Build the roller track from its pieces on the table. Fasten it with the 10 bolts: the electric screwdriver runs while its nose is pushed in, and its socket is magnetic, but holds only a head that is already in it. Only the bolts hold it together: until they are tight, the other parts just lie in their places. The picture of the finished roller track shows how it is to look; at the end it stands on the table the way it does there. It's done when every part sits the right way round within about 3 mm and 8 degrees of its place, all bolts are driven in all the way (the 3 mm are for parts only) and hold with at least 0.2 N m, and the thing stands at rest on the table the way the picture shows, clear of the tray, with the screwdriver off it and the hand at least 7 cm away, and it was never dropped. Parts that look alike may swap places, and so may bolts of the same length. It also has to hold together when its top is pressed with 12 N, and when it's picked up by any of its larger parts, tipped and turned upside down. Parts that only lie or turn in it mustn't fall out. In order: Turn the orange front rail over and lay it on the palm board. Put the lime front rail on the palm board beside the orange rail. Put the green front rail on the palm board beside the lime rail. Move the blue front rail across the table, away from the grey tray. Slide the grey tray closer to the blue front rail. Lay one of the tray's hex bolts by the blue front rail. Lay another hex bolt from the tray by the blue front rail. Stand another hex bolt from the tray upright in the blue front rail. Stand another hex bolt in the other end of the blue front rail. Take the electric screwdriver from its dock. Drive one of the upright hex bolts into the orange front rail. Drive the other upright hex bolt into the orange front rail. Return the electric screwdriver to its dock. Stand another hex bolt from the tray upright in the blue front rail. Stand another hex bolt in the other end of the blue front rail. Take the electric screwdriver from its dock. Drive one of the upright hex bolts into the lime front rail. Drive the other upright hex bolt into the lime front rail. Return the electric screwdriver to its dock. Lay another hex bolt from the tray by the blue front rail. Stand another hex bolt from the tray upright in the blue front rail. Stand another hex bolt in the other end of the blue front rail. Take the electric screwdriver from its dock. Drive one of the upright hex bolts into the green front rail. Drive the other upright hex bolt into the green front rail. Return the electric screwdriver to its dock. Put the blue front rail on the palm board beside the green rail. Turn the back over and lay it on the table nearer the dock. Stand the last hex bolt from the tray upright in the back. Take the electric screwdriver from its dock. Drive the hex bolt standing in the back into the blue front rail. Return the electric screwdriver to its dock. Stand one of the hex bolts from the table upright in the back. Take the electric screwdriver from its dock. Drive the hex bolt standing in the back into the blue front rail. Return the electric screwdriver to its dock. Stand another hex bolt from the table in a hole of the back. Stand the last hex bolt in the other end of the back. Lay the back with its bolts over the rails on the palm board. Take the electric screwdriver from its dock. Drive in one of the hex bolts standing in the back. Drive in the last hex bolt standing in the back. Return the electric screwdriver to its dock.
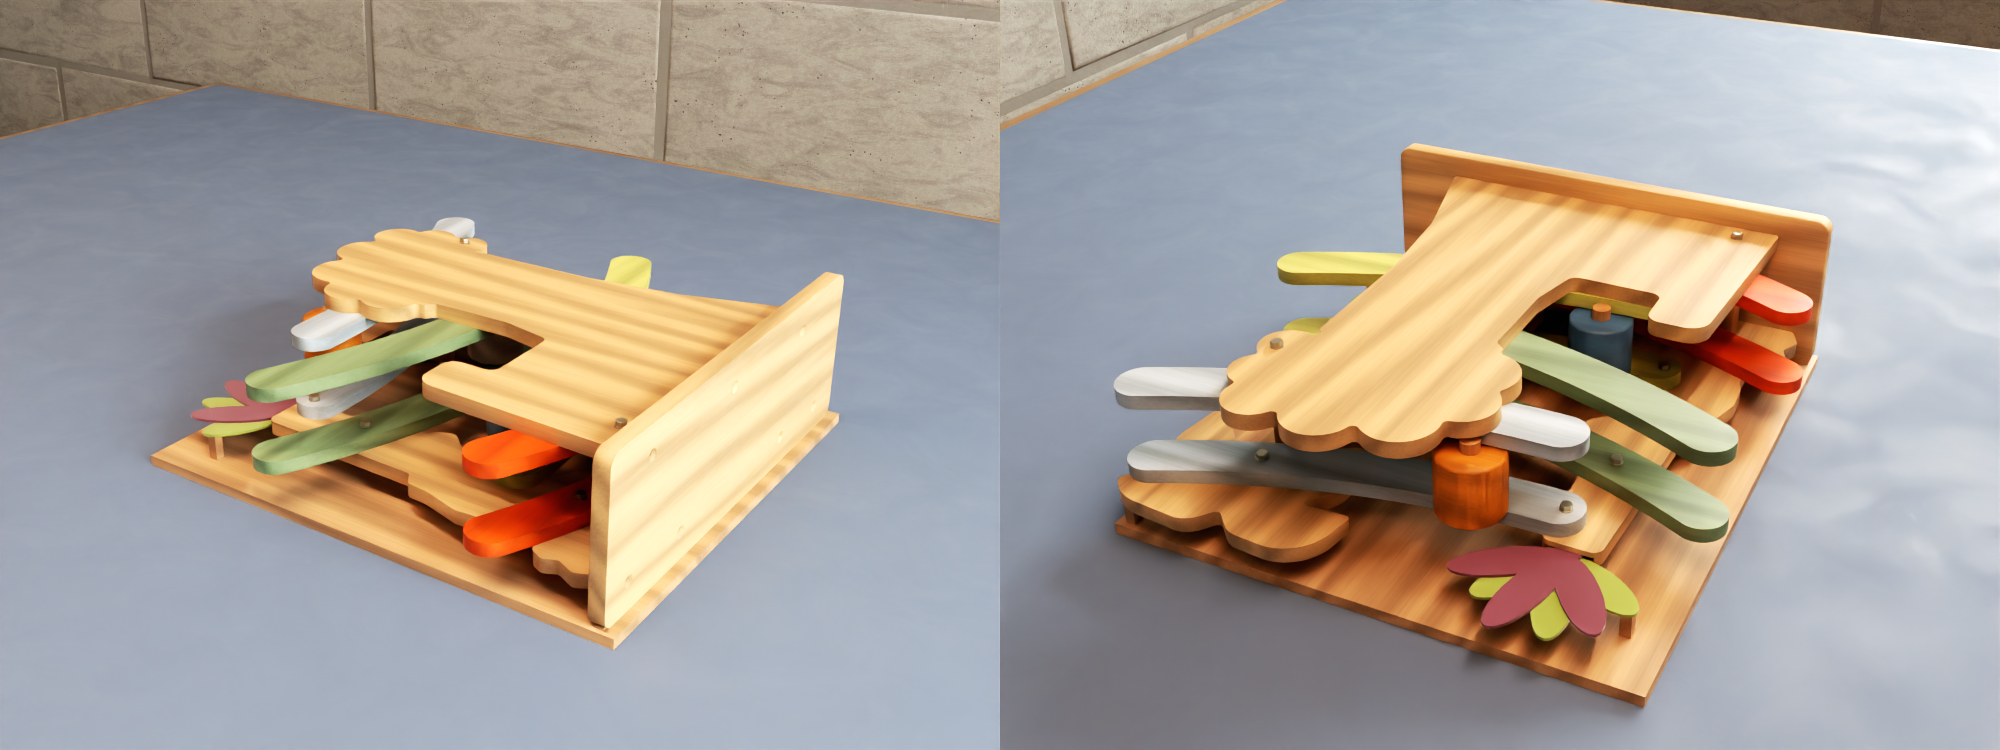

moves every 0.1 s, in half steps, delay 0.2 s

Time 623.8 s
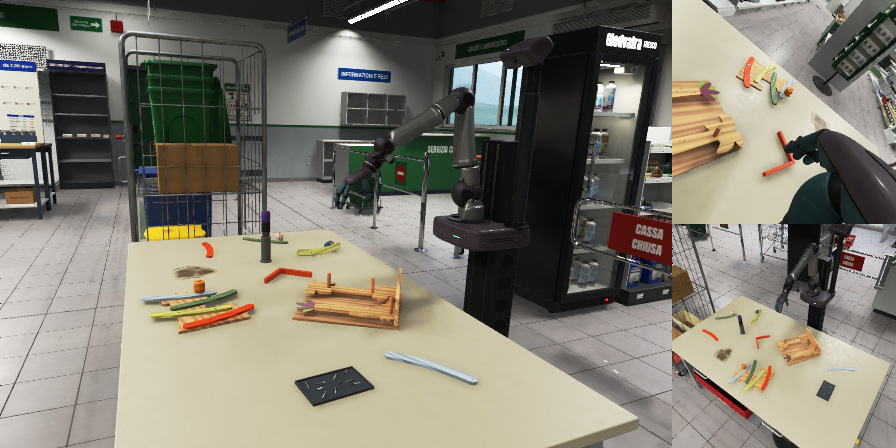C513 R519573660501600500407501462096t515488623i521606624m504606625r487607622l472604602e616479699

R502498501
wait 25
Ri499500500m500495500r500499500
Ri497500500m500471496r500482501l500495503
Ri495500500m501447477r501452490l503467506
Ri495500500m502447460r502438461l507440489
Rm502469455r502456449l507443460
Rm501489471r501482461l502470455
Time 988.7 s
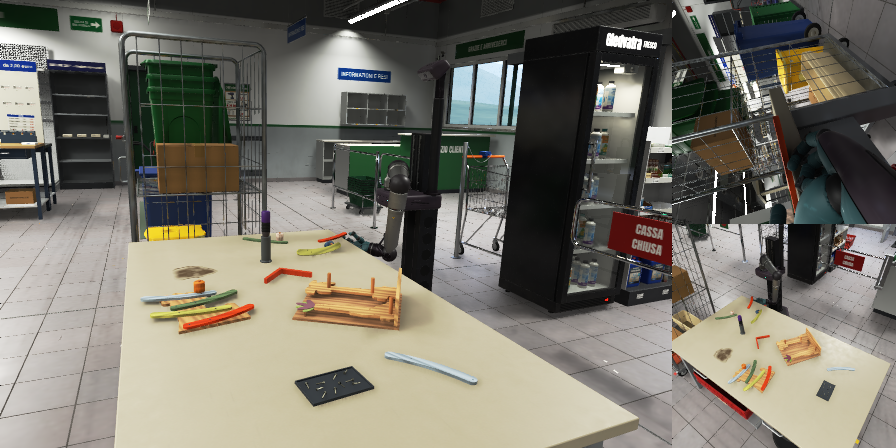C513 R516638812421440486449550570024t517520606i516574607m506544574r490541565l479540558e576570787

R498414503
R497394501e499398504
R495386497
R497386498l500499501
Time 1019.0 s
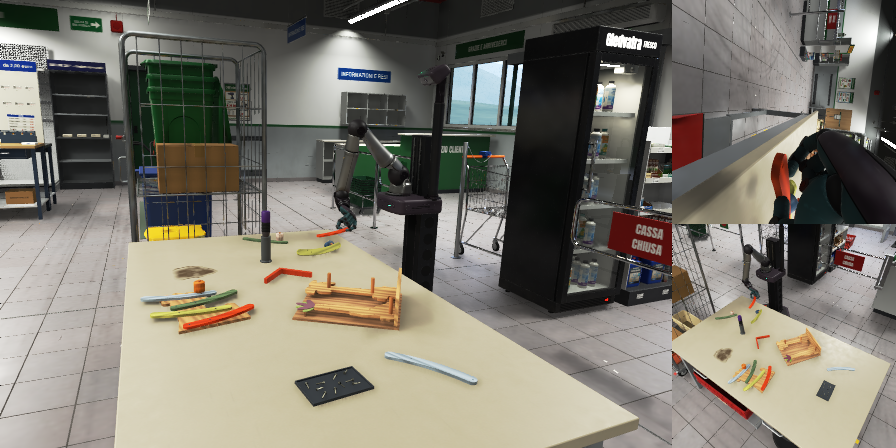C513 R512632804457565437582498443012t516528606i517565608m506545563r490543556l478542551e528510844

Rt500509496
hold
hold
hold
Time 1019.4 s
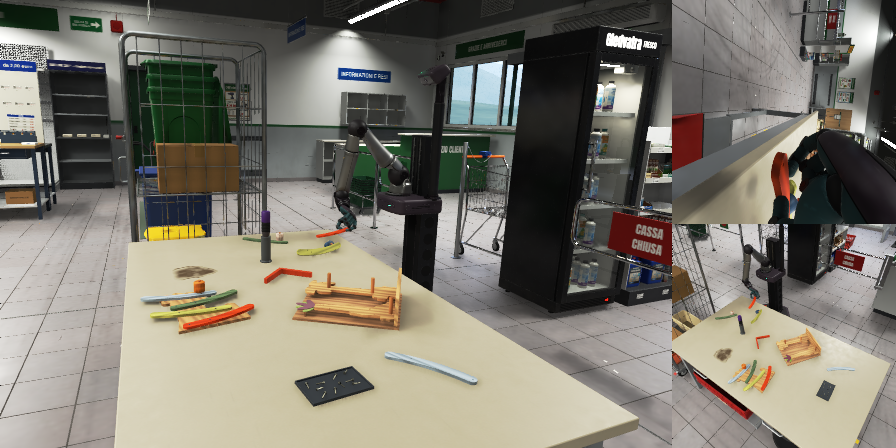C513 R512632804457565437582498443012t516528606i517565608m506545563r490543556l478542551e528510844

R502498501502500501500
R502496501504502505500
R503494499509506508500
R502492497516510513500
R503492492522512517500
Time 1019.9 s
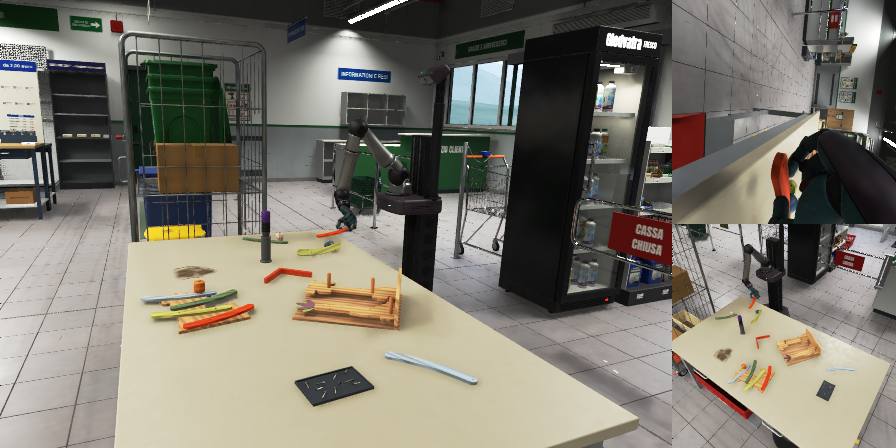C513 R512632804455565439581501442012t516528607i517565608m506545563r490543556l478542551e529509843

R504494491529514521500
R504496493533514522500
R503496495537516524500
R504496498538516523500
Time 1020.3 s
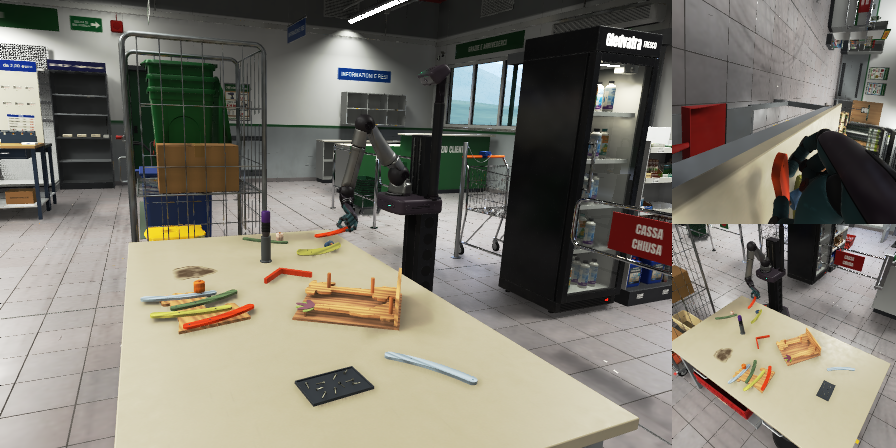C513 R512631803444568454575520437012t516528607i517565608m506545563r490543556l478542551e539502840

R506496499539514521500
R508494503541512517500
R507492507541512517500
R510488511541510517500
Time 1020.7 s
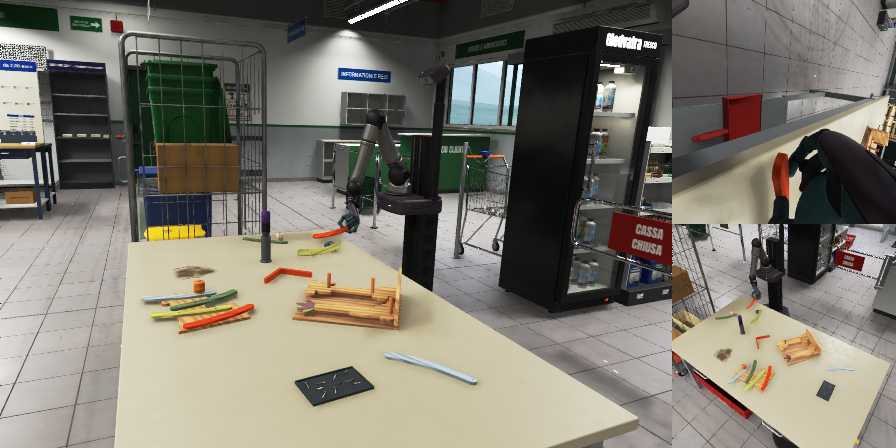C513 R512631803432569475566543439012t516528607i517565608m506545563r490543556l478542551e552497837

R509488515542510516500
R510486518542508516500
R510488518545506515500
R511488519545504515500
